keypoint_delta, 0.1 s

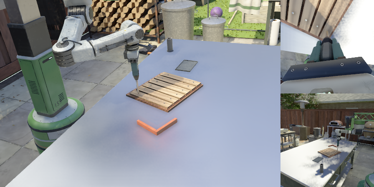R -92 647 1355, 1 100 0, -7 0 -100, 31. Base. Camera 1559, -5 50 87, 99 10 0

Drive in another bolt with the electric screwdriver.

R500505501499501469503500530 B500500500
